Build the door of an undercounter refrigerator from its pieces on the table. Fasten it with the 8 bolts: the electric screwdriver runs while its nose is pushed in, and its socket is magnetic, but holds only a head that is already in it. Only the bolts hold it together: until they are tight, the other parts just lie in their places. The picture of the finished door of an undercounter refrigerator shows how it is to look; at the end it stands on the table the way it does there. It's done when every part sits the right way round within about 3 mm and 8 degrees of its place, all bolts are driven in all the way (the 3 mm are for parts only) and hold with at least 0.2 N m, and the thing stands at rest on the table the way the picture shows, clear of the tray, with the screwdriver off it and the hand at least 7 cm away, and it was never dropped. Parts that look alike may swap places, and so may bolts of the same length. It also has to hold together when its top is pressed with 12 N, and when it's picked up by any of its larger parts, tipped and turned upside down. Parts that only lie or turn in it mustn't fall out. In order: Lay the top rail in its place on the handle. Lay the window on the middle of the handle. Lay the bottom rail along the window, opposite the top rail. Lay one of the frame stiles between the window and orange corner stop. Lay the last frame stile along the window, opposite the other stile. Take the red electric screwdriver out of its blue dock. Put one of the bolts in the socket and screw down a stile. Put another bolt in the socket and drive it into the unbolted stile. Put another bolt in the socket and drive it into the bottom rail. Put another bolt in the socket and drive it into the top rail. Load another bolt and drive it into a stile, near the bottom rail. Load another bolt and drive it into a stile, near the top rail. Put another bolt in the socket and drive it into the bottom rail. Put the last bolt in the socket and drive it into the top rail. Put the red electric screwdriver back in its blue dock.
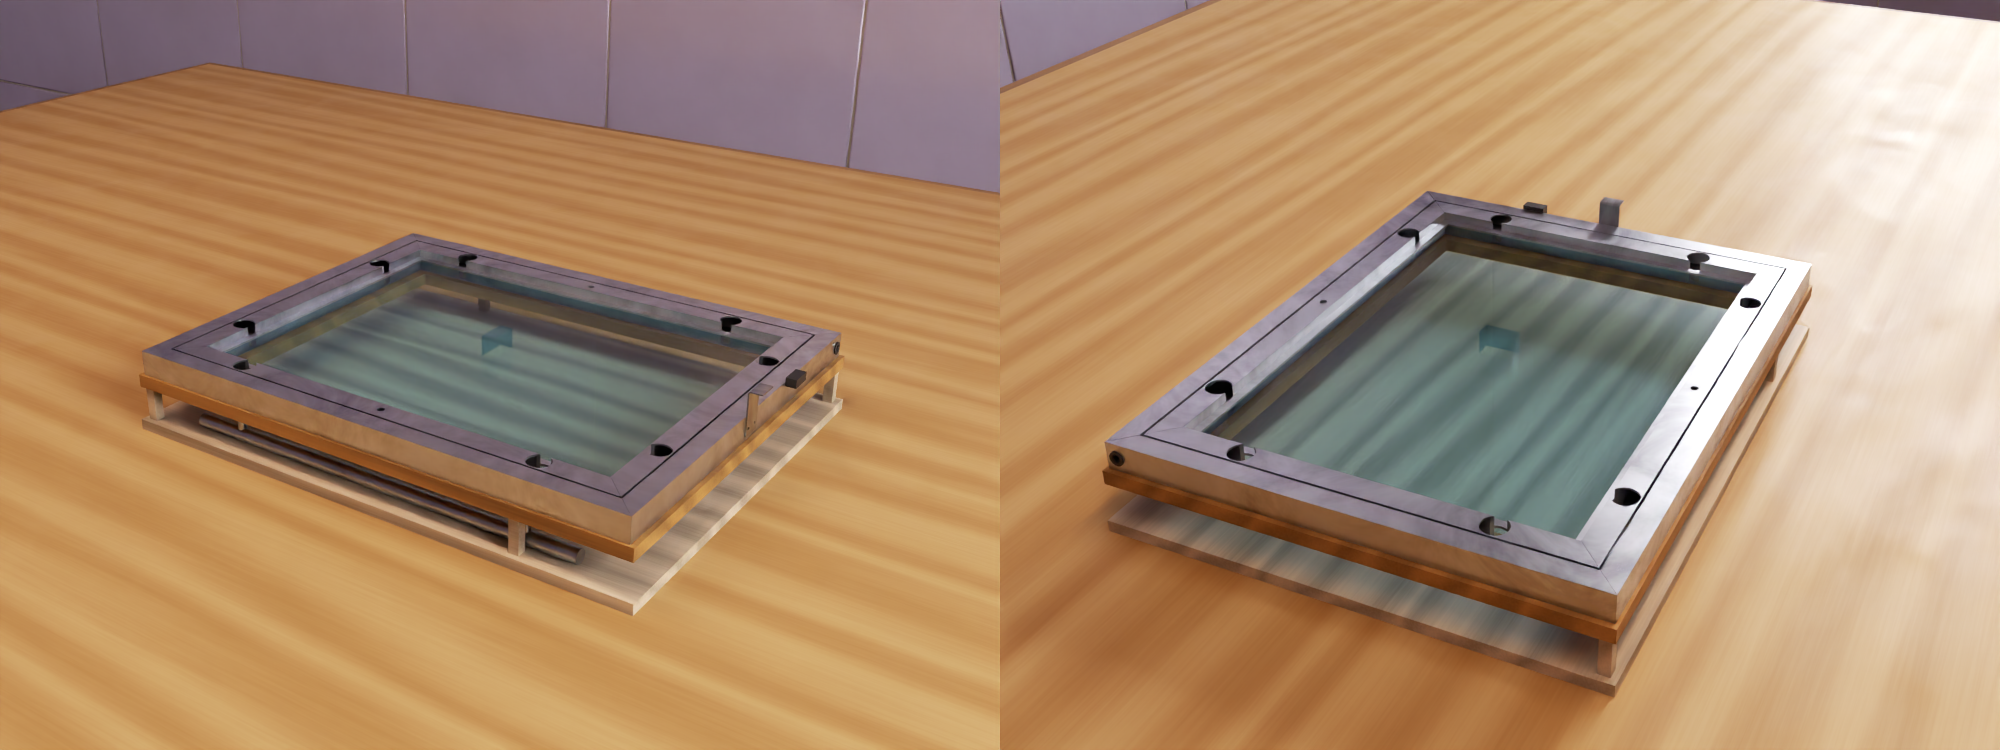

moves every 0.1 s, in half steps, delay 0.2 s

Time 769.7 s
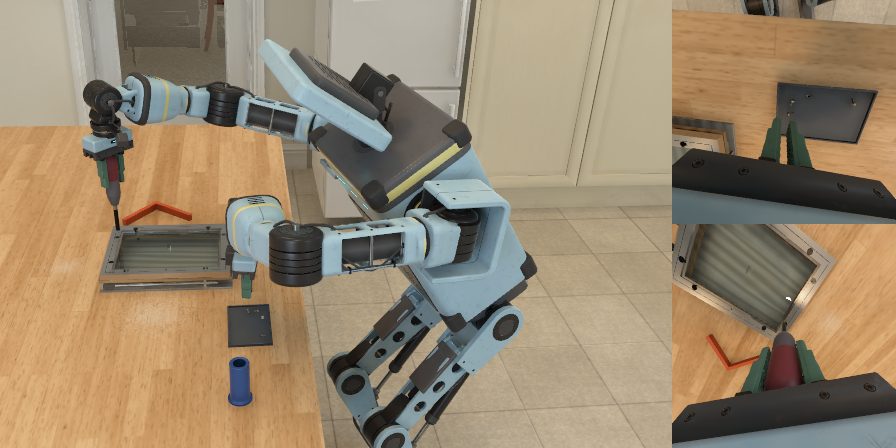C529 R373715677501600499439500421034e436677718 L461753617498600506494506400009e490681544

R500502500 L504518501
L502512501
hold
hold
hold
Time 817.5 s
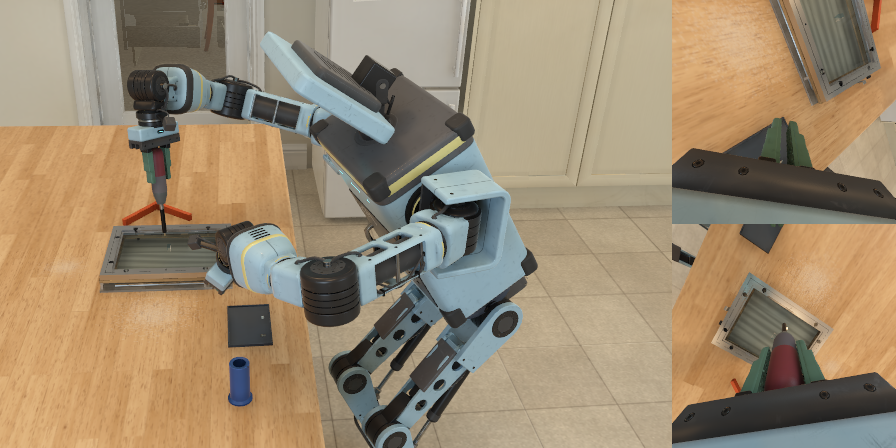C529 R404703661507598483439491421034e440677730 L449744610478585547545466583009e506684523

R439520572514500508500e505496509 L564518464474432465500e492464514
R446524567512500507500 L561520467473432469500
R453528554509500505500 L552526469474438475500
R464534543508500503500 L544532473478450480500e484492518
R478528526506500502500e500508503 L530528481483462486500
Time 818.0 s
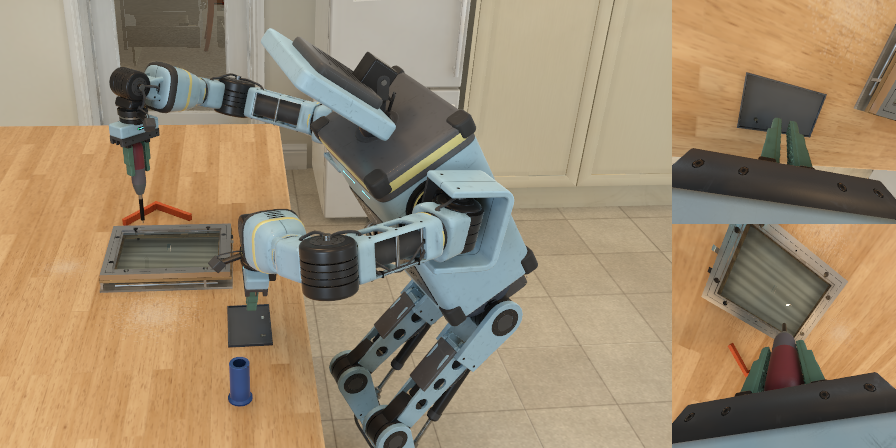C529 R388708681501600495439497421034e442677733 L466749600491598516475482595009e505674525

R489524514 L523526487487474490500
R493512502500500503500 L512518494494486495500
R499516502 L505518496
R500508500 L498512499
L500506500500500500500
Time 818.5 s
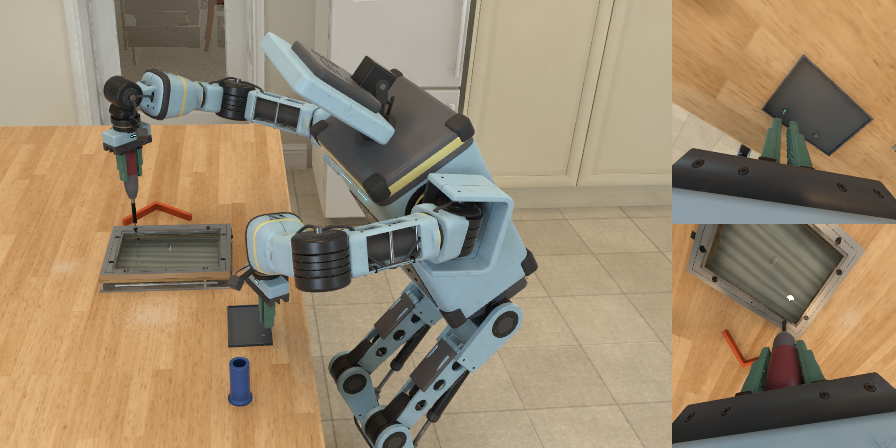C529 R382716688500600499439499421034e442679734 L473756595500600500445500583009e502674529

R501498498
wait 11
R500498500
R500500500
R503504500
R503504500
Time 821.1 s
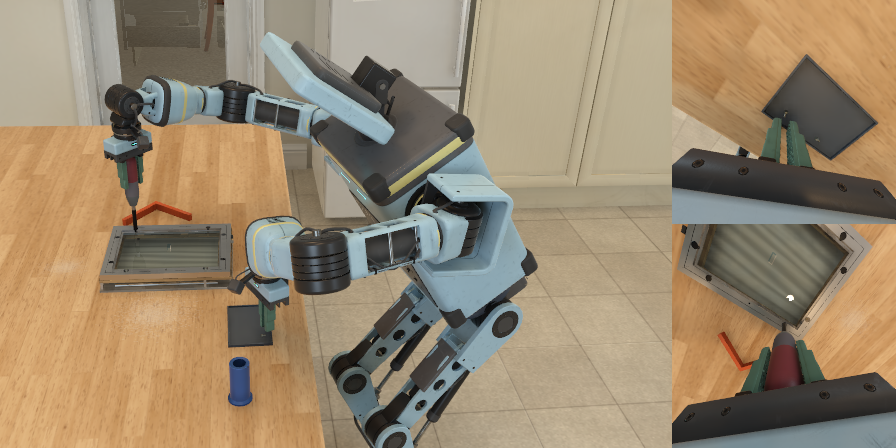C529 R382721688500600499439499421034e442681735 L473758595501600500444500583009e501675529

R501502498
R500504500
R500506500
R500504500
R500498500
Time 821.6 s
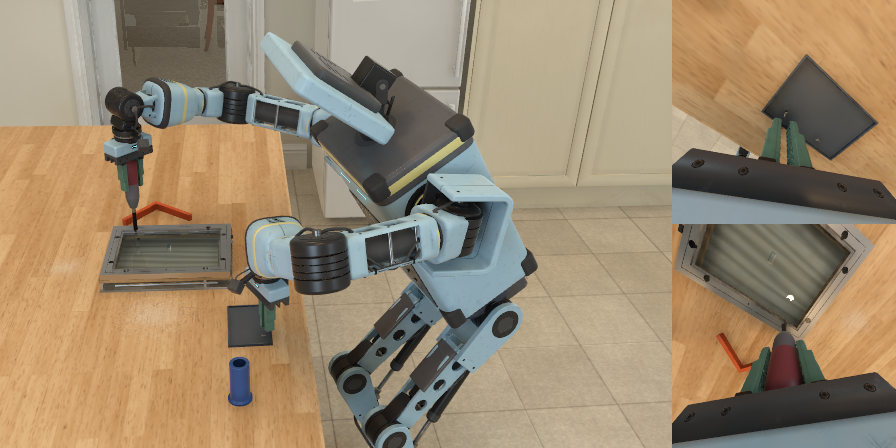C529 R382722688500600499439499421034e442682735 L473758595501600500444500583009e501675529

hold
hold
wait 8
R500500500 L498500499
R500504500 L497502498
R500508500 L494504495
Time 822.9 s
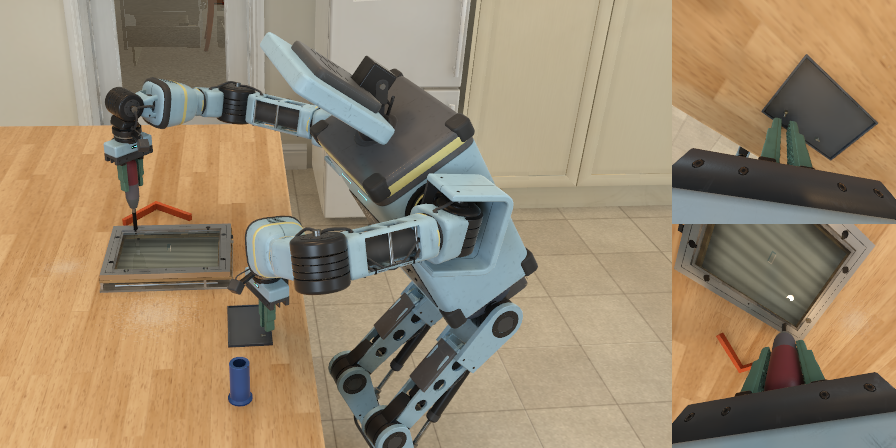C529 R382722688500600499439499421034e442682735 L473758595501600500444500583009e501675529

R500510500 L489506491
R500512500 L487508490
L492510494500502500500
R500510500 L497512498
R500510500 L498514499
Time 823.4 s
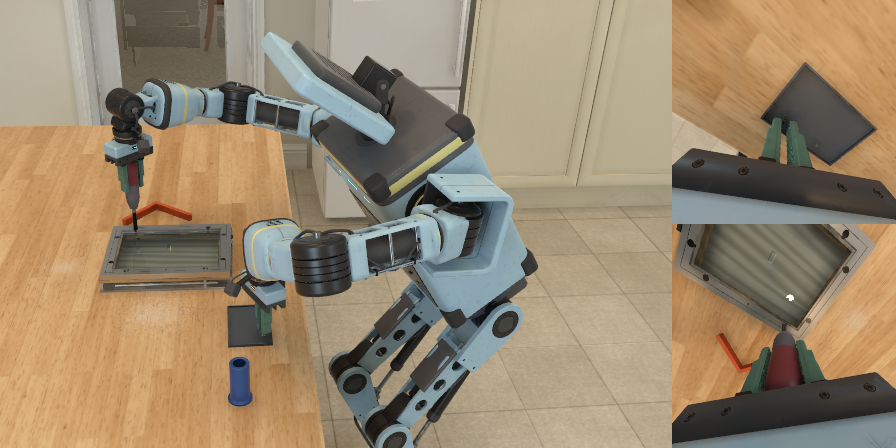C529 R382723688499600499439499421034e442682735 L471759594501600500445500583009e502676528

L498514499
R499512502 L497510500
L499506502
R500510500
hold
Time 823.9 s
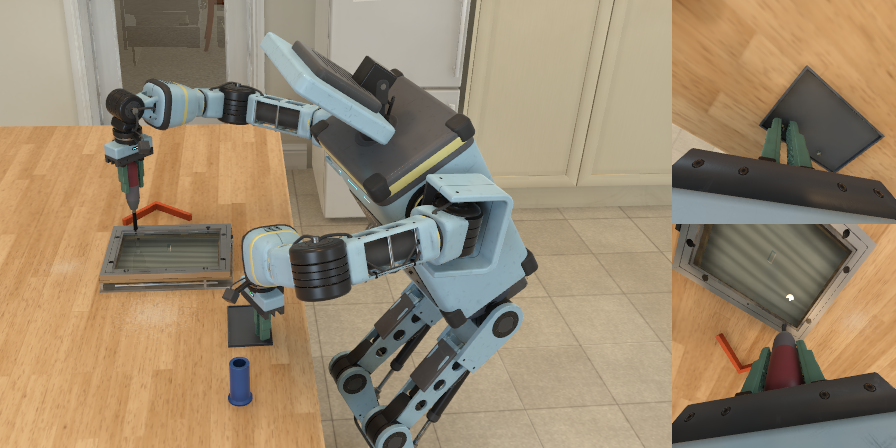C529 R382723688499600499439499421034e442682735 L471762593500600500445500584009e501678529

hold
L499500502500500500497
hold
R498510499 L498500499
L498500499500500500497
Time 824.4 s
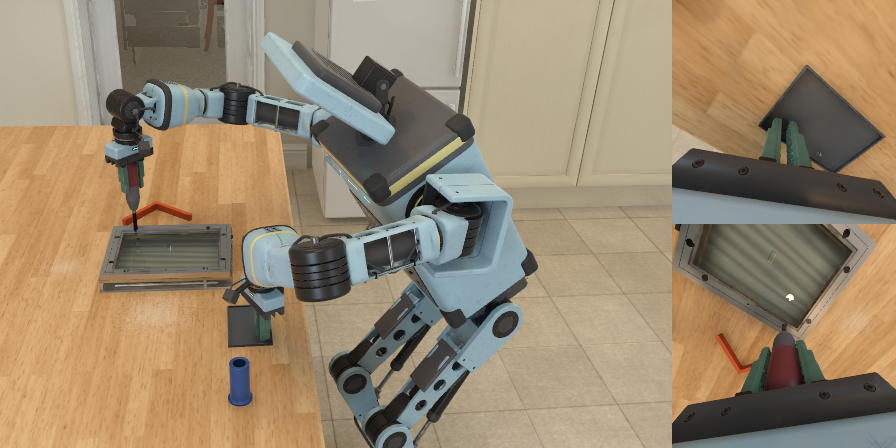C529 R382723688499600500439499421034e442682735 L471763593500600500445500584006e501678529

hold
R500510500
hold
L497500500
R499510502 L493500499
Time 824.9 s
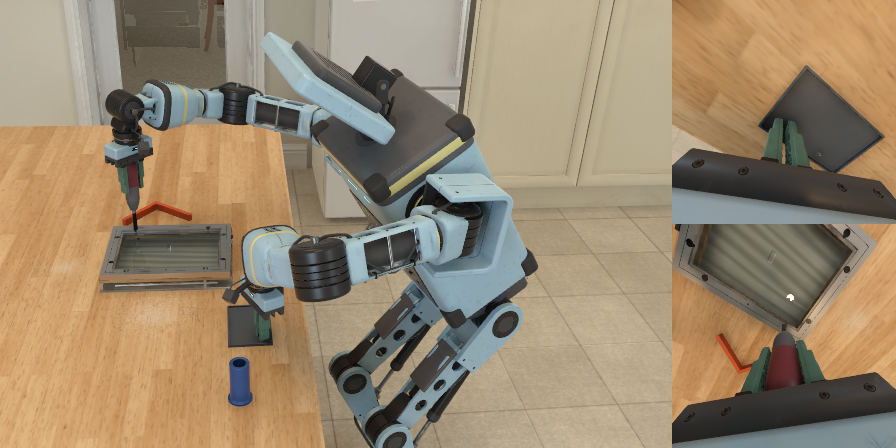C529 R382724688499600500439499421034e442682735 L471763593500600500445500584006e501678529

L491500498
L491502498
L490502500
L490500500
L493500499
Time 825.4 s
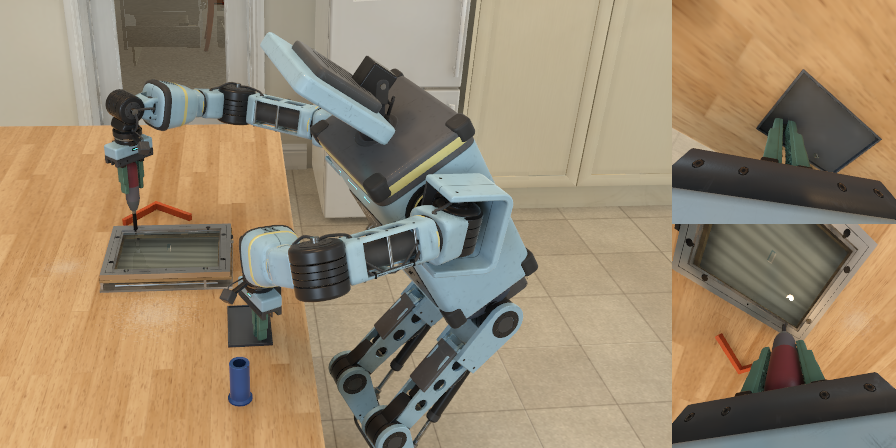C529 R382724688499600499439499421034e442682735 L469763593500600500445500584006e501678529

L497500500500500500504
hold
hold
hold
hold
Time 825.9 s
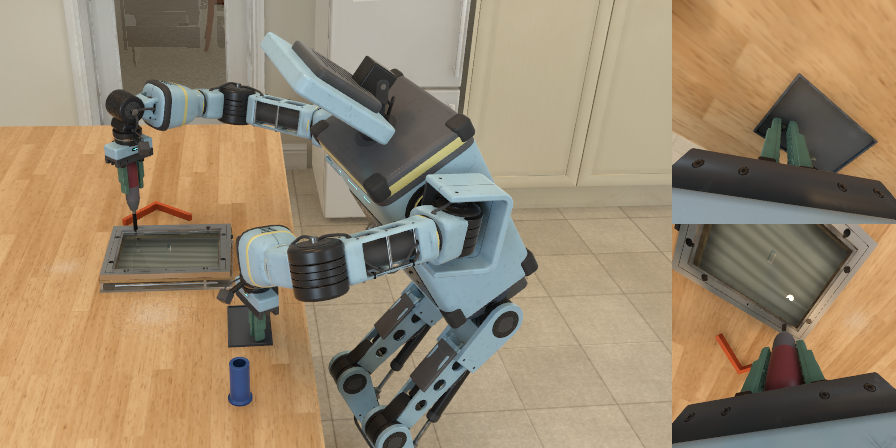C529 R382724688499600499439499421034e442683735 L468763593500600500445500584010e500679529

L503500502
L506500505
L509500507
L509500507
L506504505
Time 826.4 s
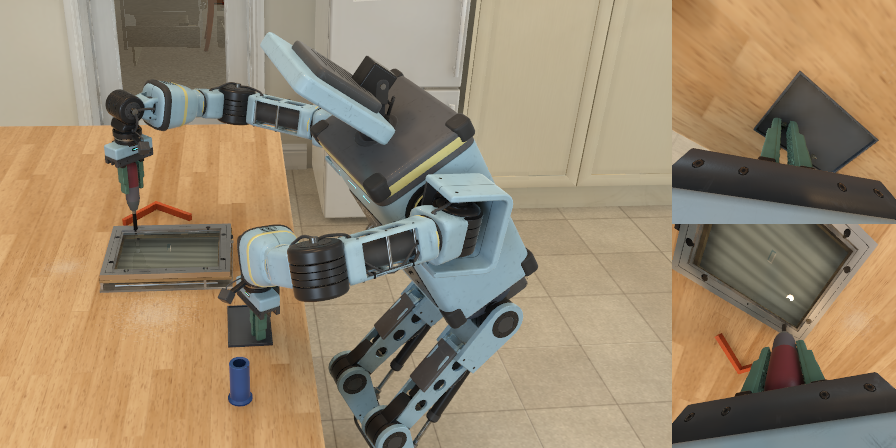C529 R382724688499600499439499420034e442683735 L469763593500600500445500584010e500679529

L503506502
hold
L500504500
L500504500500500500497
hold
L500504500500500500497
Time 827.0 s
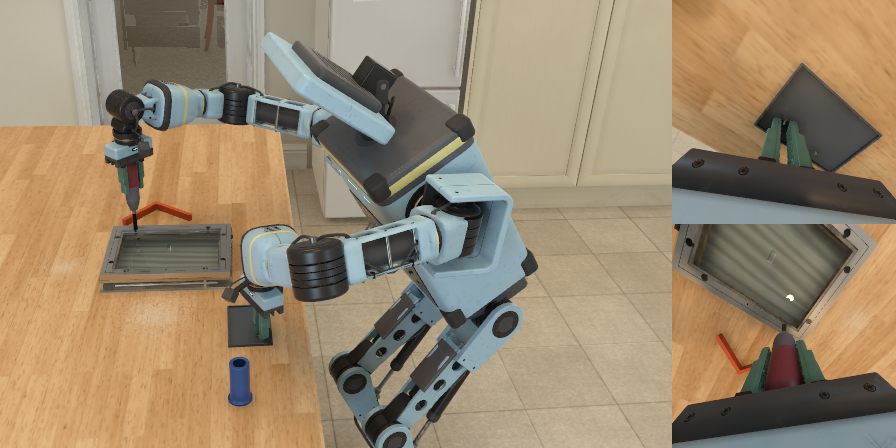C529 R382724688499600499439499421034e442683735 L470763594500600500445500584010e500679530

hold
L500504500500500500497
hold
hold
L499504502500500500504
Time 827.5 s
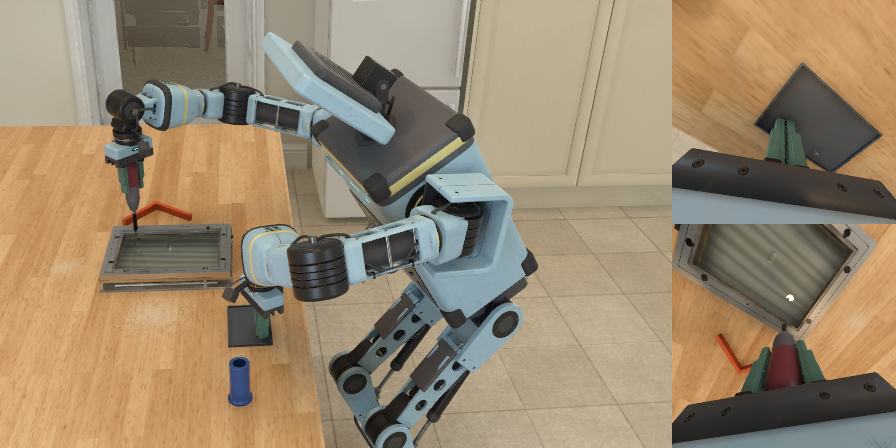C529 R382724688499600499439499421034e442683735 L470763595500600500445500584002e500679530

hold
hold
hold
hold
hold
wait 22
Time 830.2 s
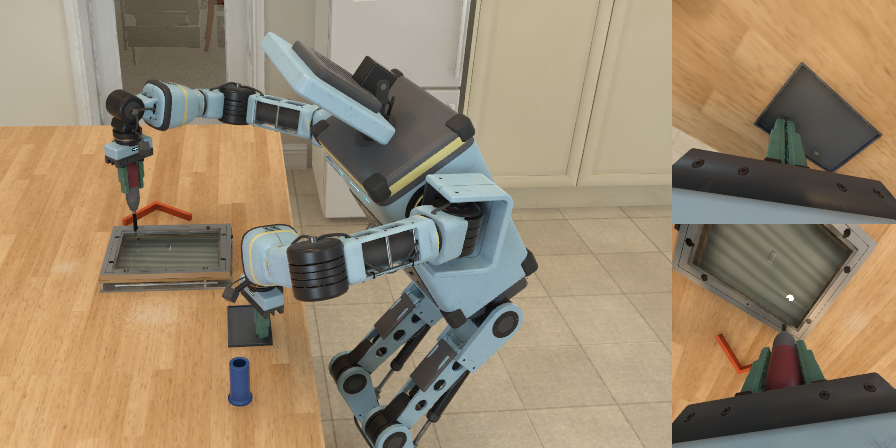C529 R382724688499600499439499421034e442683735 L470763595500600500445500584002e500679530

hold
hold
hold
R500506500 L498500499
R500500500 L498494499
R500490500 L498482499
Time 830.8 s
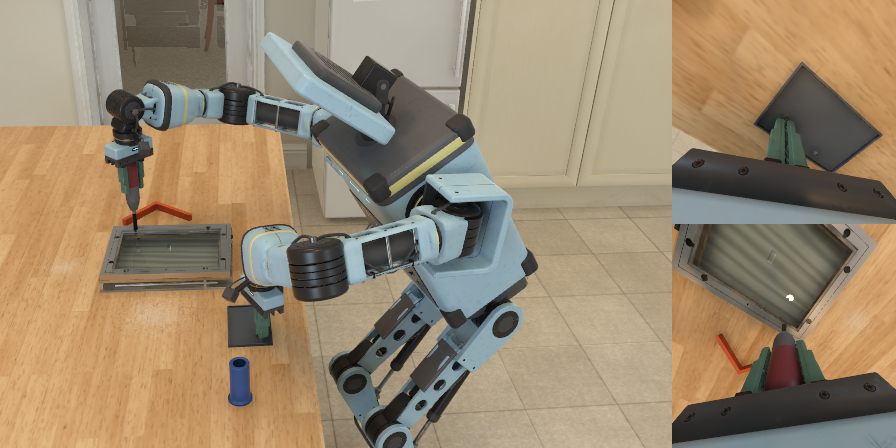C529 R382724688499600499439499421034e442683735 L470763595500600500445500584002e500679530

R500480500 L499472502502502501500
R502464497 L494464505504510501500e506476495
R509452492 L484460511509520505500
R516452482498500499500 L474460518515532509500
R526454470494500498500 L463464522519542515500
